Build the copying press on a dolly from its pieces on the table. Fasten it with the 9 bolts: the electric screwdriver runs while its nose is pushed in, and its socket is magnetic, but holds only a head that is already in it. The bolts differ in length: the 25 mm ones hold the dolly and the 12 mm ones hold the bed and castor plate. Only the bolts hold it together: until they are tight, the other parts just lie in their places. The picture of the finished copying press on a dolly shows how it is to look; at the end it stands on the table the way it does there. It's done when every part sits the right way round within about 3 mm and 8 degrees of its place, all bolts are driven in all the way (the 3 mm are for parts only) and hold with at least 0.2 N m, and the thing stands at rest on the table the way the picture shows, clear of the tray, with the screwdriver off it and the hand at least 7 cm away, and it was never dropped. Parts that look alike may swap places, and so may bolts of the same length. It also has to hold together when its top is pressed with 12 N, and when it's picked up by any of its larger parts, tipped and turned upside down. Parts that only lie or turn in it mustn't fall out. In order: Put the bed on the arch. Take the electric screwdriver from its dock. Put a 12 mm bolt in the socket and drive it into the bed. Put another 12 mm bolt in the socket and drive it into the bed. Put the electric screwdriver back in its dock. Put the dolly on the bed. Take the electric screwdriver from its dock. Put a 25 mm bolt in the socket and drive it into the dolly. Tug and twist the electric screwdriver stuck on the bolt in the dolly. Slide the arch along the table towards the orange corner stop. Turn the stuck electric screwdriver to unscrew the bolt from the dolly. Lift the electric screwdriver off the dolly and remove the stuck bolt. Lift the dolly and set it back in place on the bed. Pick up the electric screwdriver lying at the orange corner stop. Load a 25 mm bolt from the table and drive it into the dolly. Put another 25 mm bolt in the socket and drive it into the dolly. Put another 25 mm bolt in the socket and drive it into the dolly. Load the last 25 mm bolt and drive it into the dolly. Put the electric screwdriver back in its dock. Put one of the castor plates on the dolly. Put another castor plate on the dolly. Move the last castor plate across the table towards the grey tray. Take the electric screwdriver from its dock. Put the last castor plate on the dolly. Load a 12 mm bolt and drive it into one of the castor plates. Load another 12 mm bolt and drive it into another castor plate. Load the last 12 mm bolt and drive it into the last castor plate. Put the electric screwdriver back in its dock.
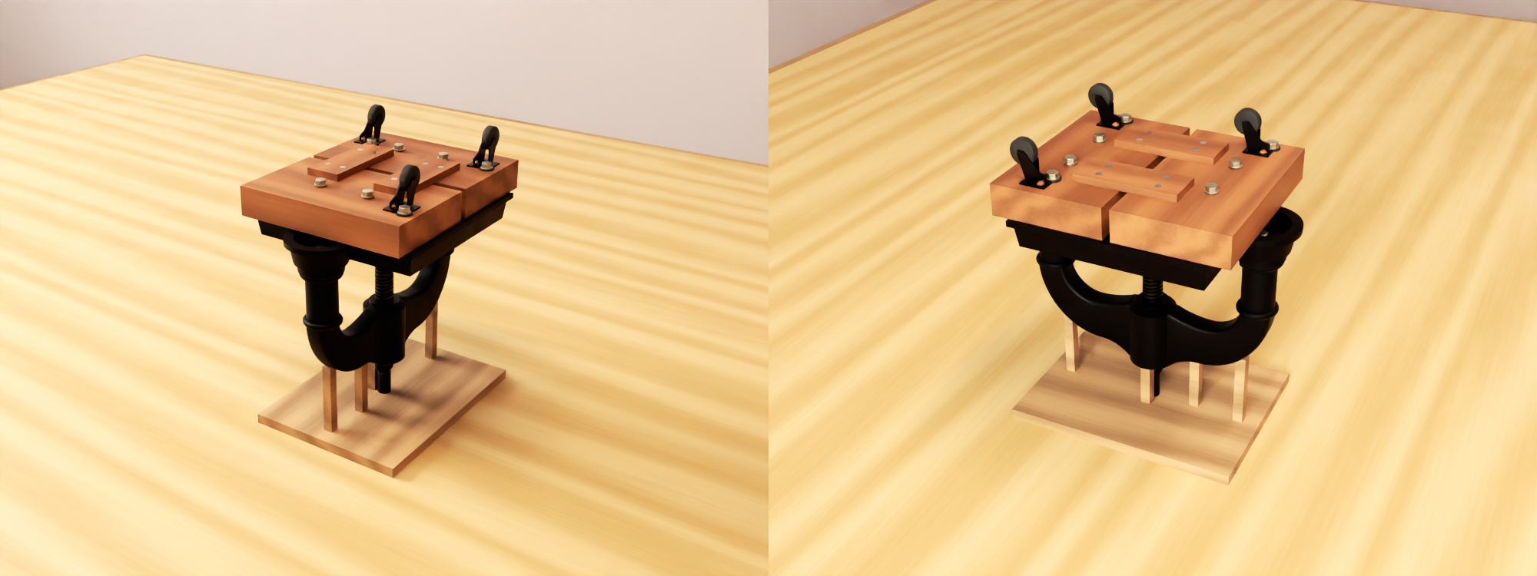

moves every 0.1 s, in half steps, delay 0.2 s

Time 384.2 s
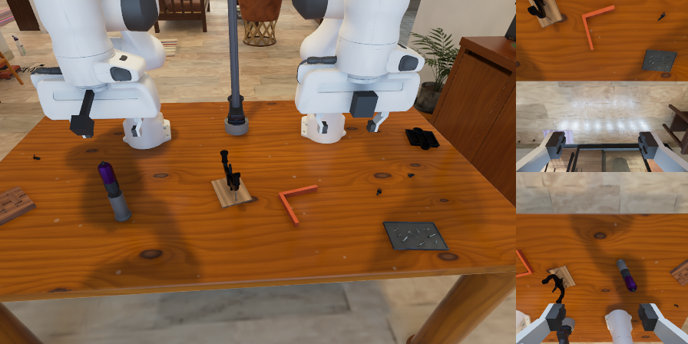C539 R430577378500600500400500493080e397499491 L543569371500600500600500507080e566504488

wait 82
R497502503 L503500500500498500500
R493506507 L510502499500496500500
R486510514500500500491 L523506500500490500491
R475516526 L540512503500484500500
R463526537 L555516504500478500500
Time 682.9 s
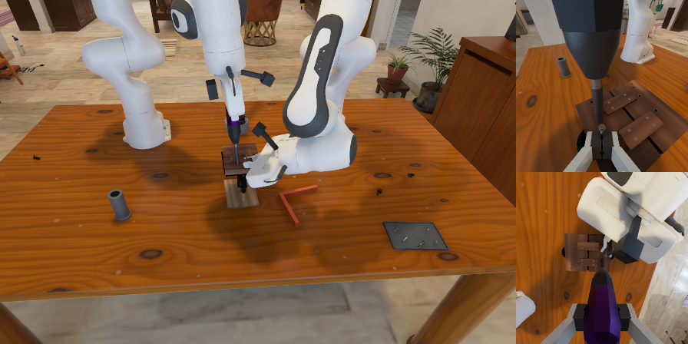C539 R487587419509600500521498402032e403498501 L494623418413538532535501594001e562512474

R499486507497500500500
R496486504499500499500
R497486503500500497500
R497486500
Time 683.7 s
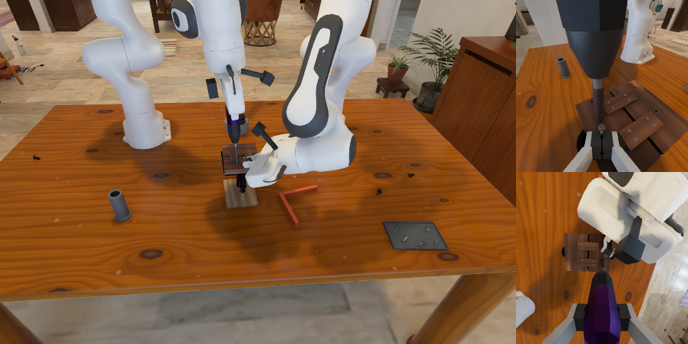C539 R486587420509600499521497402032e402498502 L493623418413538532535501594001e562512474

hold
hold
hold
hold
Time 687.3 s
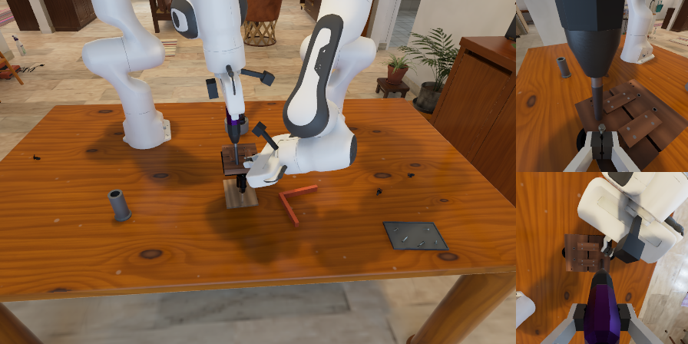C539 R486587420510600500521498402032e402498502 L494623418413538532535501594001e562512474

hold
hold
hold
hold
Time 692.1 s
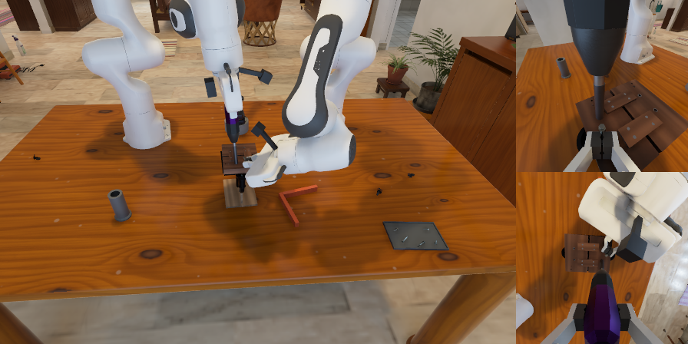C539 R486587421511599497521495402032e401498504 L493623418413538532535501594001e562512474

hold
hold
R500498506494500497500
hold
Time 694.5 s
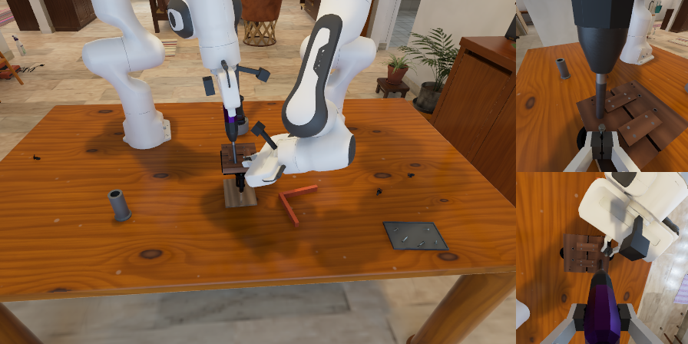C539 R485587423513599493520490403032e400498508 L493623418413538533536501593001e562512474

hold
hold
hold
hold
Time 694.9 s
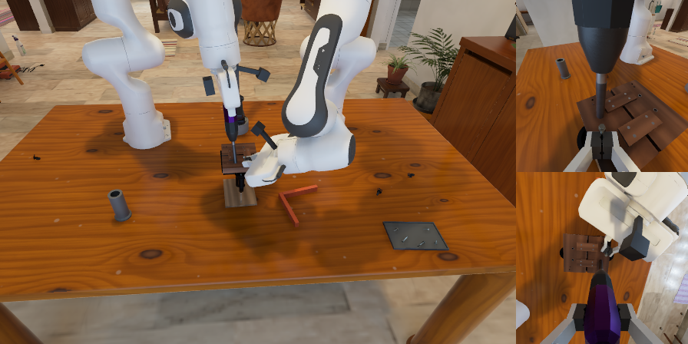C539 R485587423513599493520490403032e400498508 L493623418413537533536501593001e562512474

hold
hold
hold
hold
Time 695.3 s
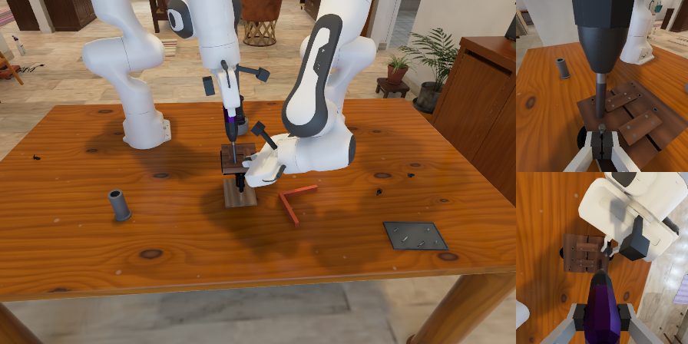C539 R485587423513599493520490403032e399498508 L493623418413538533536501593001e562512474

hold
hold
R500502506
R499502507
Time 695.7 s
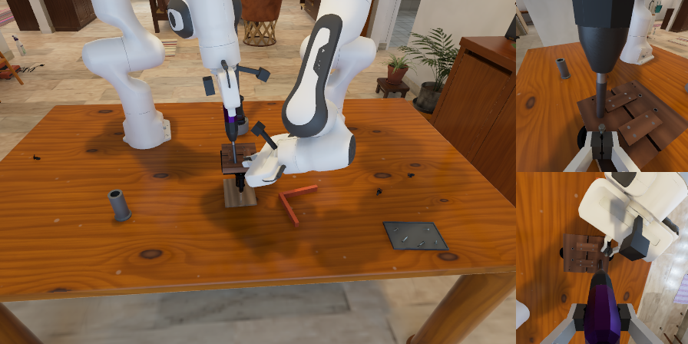C539 R485587423513599493520490403032e400498508 L493623418413537533536501593001e562512474

R499502510491498497500
R499502513
R499502513490500496500
R499502513490500496500
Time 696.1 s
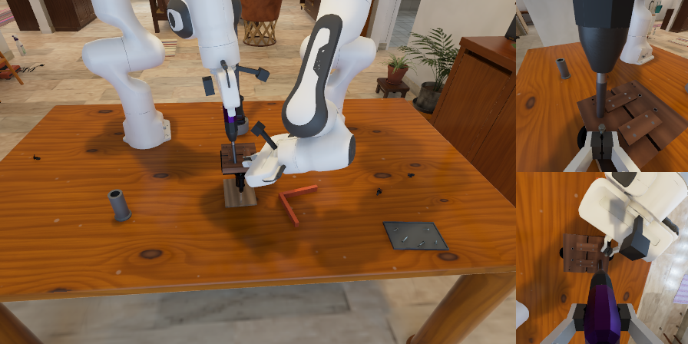C539 R484587423513599492521489403033e399498509 L493623418413537533536501593001e562512474

R501504513489500497500
R501504513
R500504511491500497500
hold
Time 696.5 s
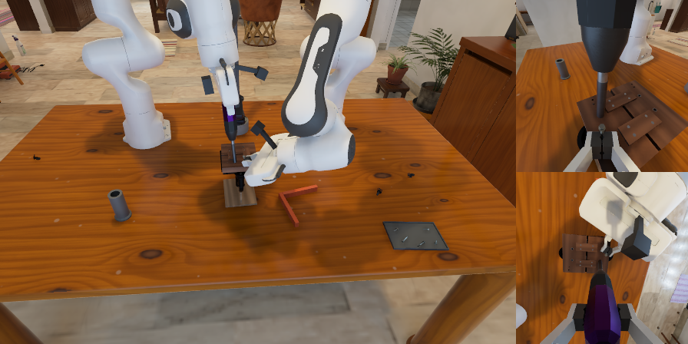C539 R484586424514598490521487403033e398498510 L493623419413537533536501593001e562512474

hold
hold
hold
hold
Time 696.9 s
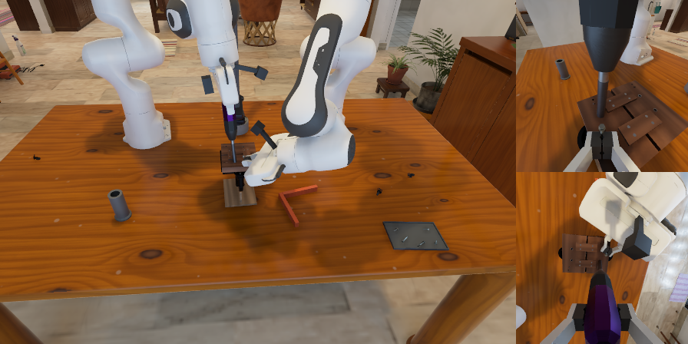C539 R484587424514598489520486403033e398498511 L493623419413537533536501593001e562512474

L507520499500498494500
hold
hold
hold
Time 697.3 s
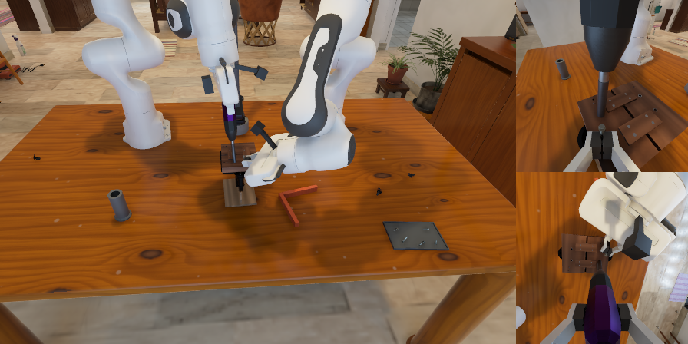C539 R484587424514598489520486403033e398498511 L493623418413537533536501593001e562512475

hold
hold
hold
hold
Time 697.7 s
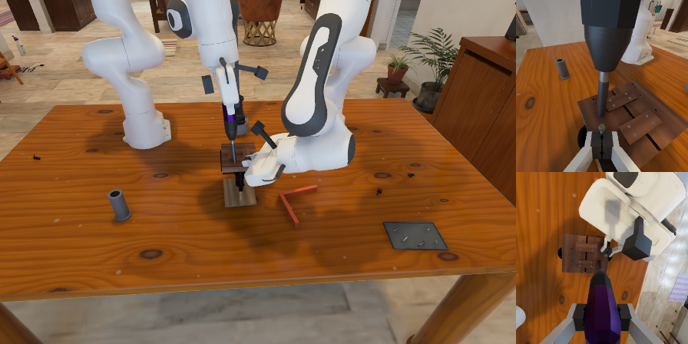C539 R484587424515598488520486403033e398498511 L493623418413538533536501593001e562511475

hold
hold
hold
hold
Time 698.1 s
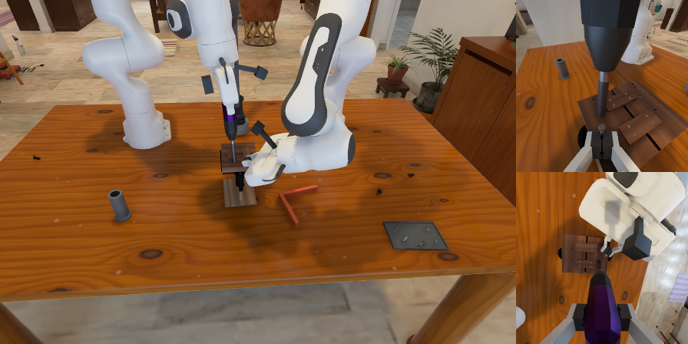C539 R484587424515598488520486403033e398498511 L493623418413538533536501593001e562511475

hold
hold
hold
hold
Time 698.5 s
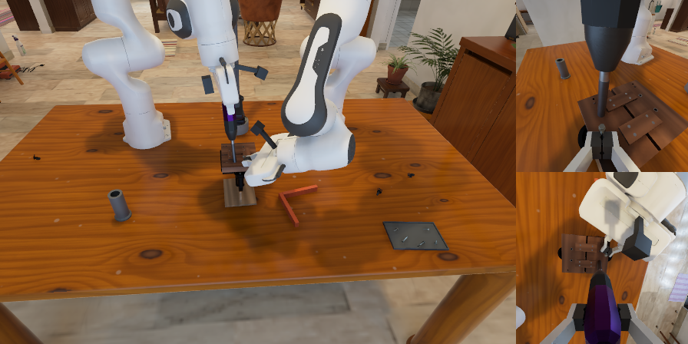C539 R484587424515598488520486403033e398498511 L493623418413538533536501593001e562511475

hold
hold
hold
hold
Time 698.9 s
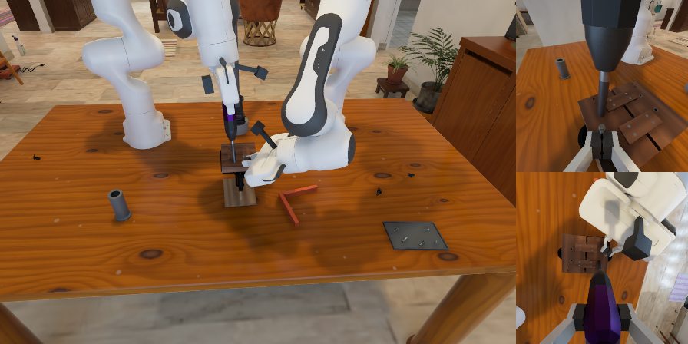C539 R484587424515598488520486403033e398498511 L493623418413538533536501593001e562511475

hold
hold
hold
hold
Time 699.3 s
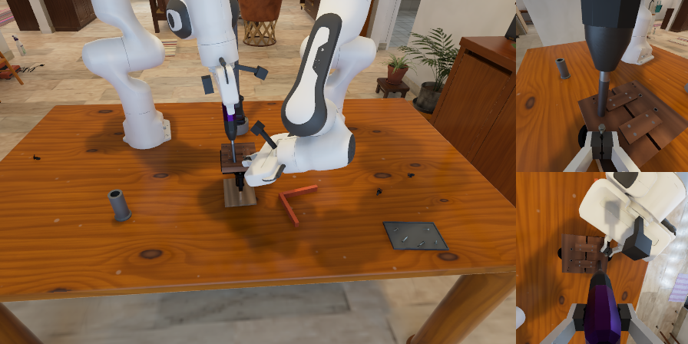C539 R484587424515598488520485403033e398498511 L493623418413538533536501593001e562511475

hold
hold
hold
hold
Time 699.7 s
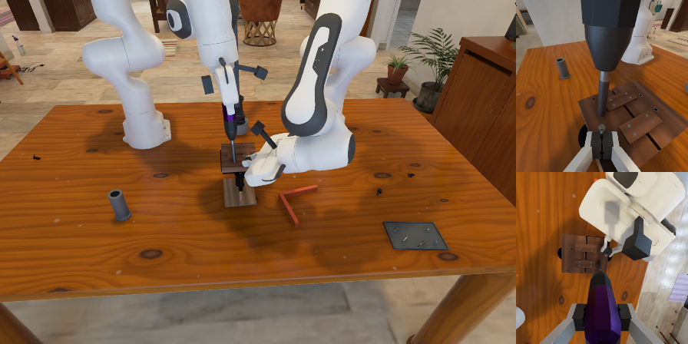C539 R484587424515598488520485403033e398498511 L493623418413538533536501593001e562511475

hold
hold
hold
hold
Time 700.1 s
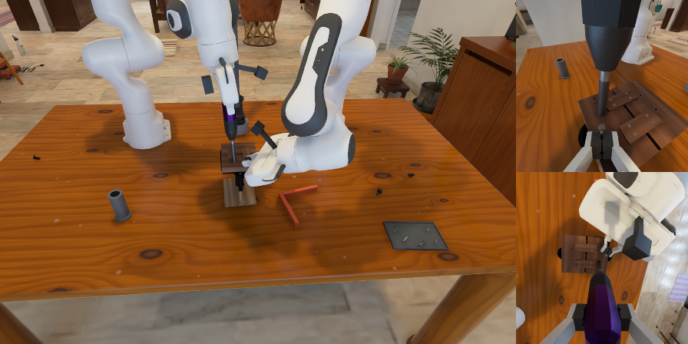C539 R484587424515598488520485403033e398498511 L493623418413538533536501593001e562511475

hold
hold
hold
hold
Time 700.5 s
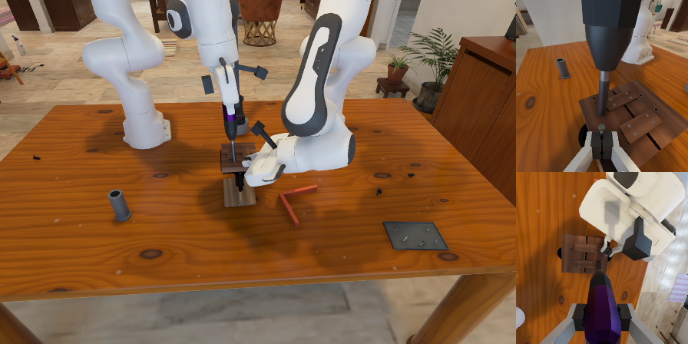C539 R484587424515598488520485403033e398498511 L493623418413538533536501593001e562511475

hold
hold
hold
hold
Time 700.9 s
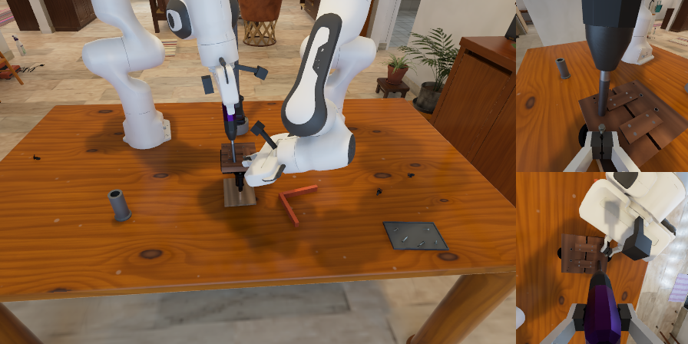C539 R484587424515598488520485403033e398498511 L493623418413538533536501593001e562512475

hold
hold
hold
hold
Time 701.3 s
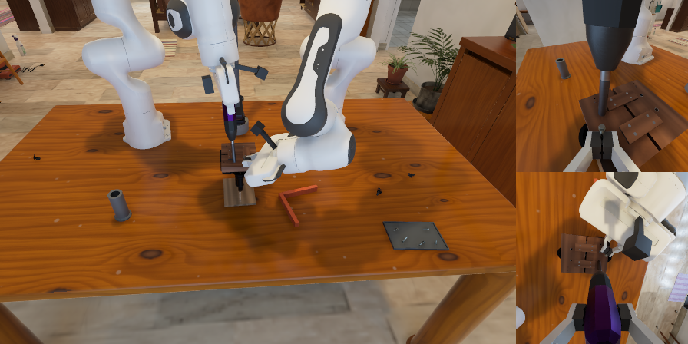C539 R484587424515598488520485403033e398498511 L493623418413538533536501593001e562512475

hold
hold
hold
hold
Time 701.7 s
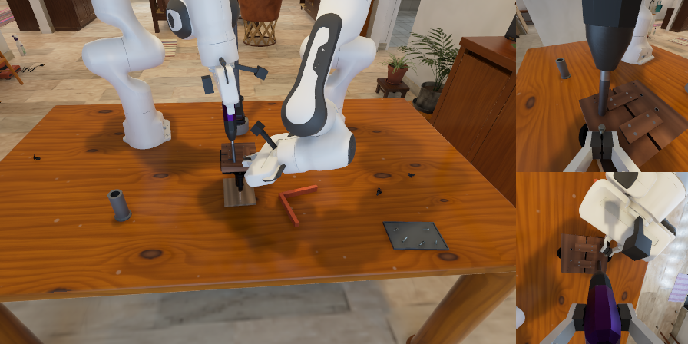C539 R484587424515598488520485403033e398498511 L493623418413538533536501593001e562511475

hold
R501502507
hold
R500500506
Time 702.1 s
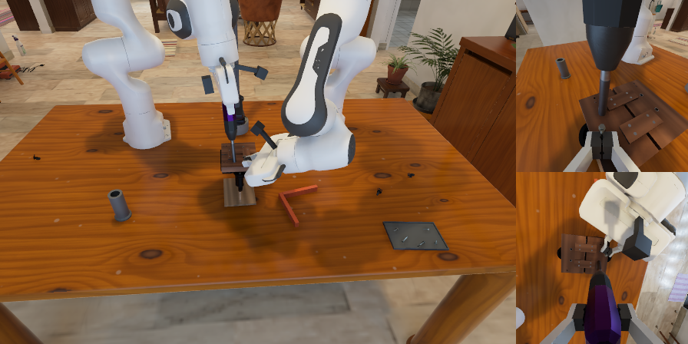C539 R484587425515598488520485403033e398498511 L493623418413538533536501593001e562511475

R500498506
R500496506
hold
hold
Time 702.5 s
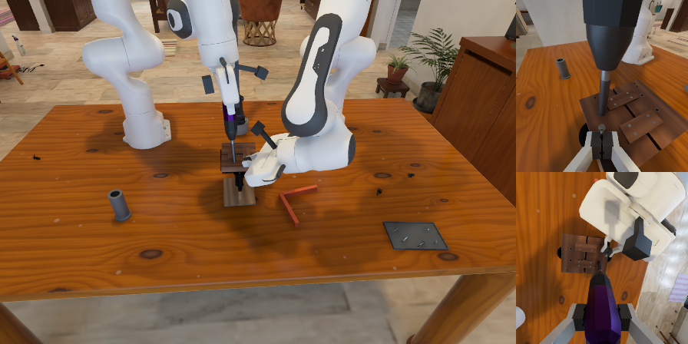C539 R484587424515598488520486403033e398498511 L493623418413538533536501593001e562512474

hold
R500496506
hold
hold
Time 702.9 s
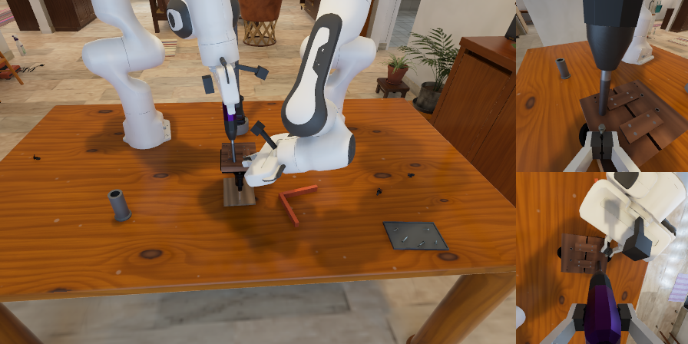C539 R484587424515598488520486403033e398498511 L493623418413538533536501593001e562512475

hold
hold
hold
hold
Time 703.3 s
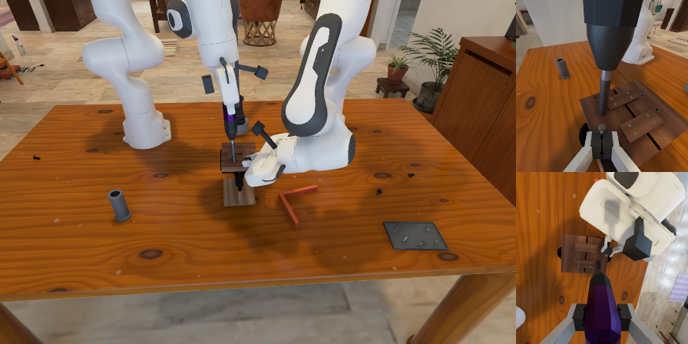C539 R484586425515598488520485403033e398498511 L493623418413538533536501593001e562512475

hold
hold
hold
hold
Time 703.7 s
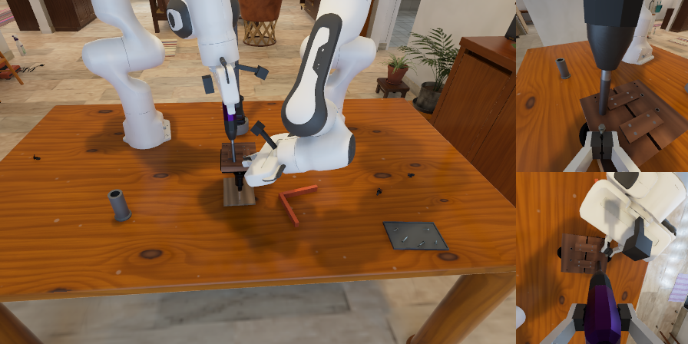C539 R484586425515598488520486403033e398498511 L493623418413538533536501593001e562512475

hold
hold
hold
hold
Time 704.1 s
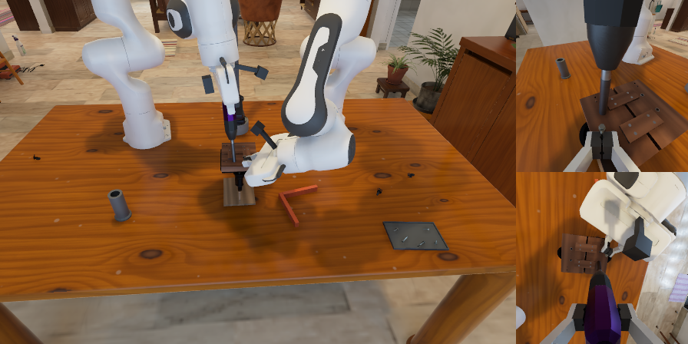C539 R484586425515598489520486403033e398498511 L493623418413538533536501593001e562512475

hold
hold
hold
hold
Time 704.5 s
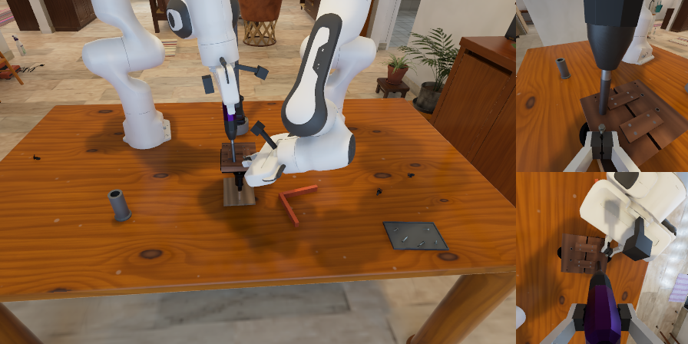C539 R484586425515598489520486403033e398498511 L493623418413538533536501593001e562512475

hold
hold
hold
hold
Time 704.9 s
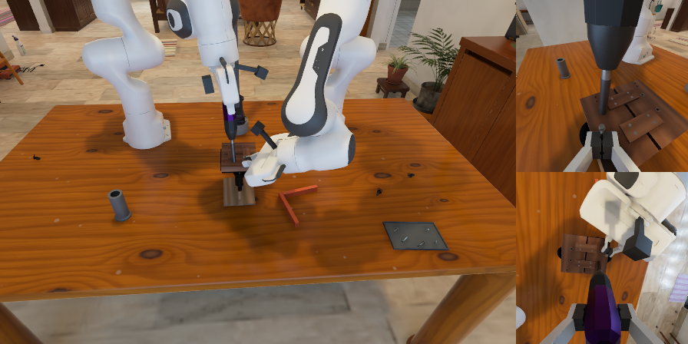C539 R484586425515598489520486403033e398498511 L493623418413538533536501593001e562511475

hold
hold
hold
hold
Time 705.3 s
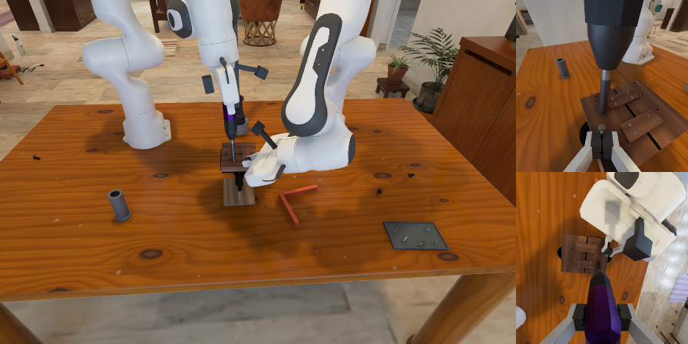C539 R484586425515598489521486403033e398498511 L493623418413538533536501593001e562512475

R499496504
R499496504494500497500
R497496503496500496500
R497496503 L506518500
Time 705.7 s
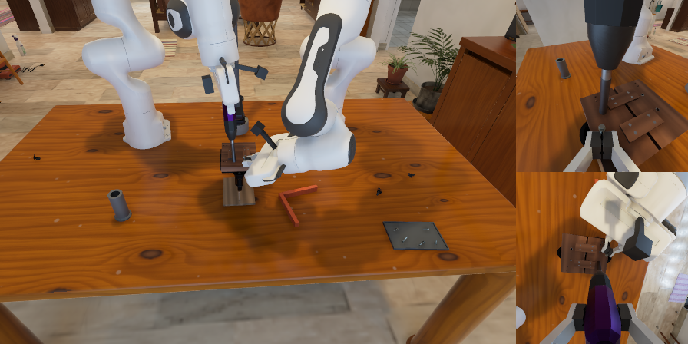C539 R484586425515598489520486403033e398498511 L493623418413538532535501594001e562512475

R497494503496500496500
R497494503
R496494501496500496500
R497494503496498496500
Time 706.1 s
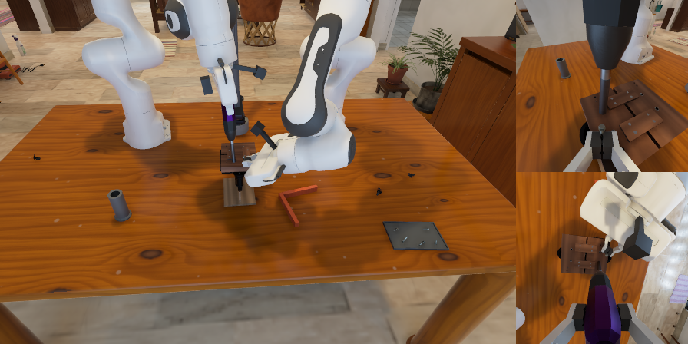C539 R483587424516598489520486403033e398498511 L493623418413538533536501593001e562512474

R497492503496500496500
R497492503496500496500
hold
hold
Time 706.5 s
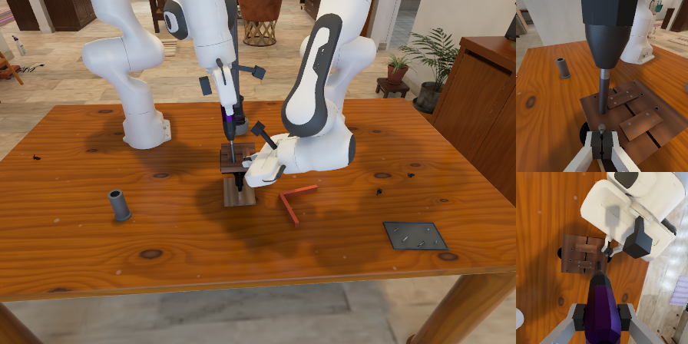C539 R483587424517598490521486403033e397498511 L493623418413538533535501594001e562512474

hold
hold
hold
hold
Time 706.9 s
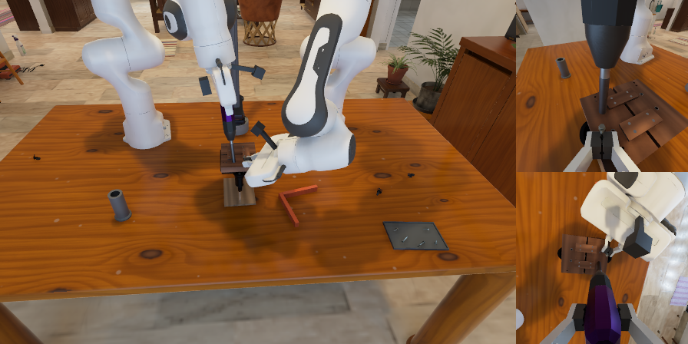C539 R483587424518598490521486403033e397498511 L493623418413538533535501594001e562512474

hold
hold
hold
hold
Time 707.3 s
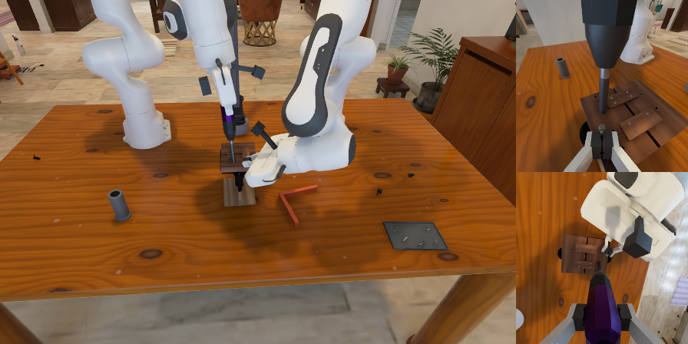C539 R483587424518598490521486403033e397498511 L493623418413538533535501594001e562512474

R497494503
hold
hold
hold
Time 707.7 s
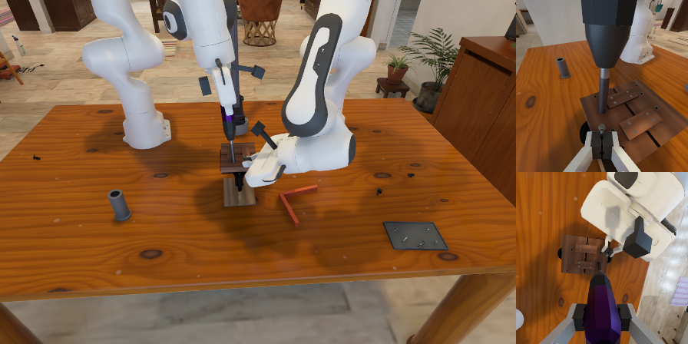C539 R483587424518598490521486403033e397498511 L493623418413538533535501594001e562512474

hold
hold
hold
hold
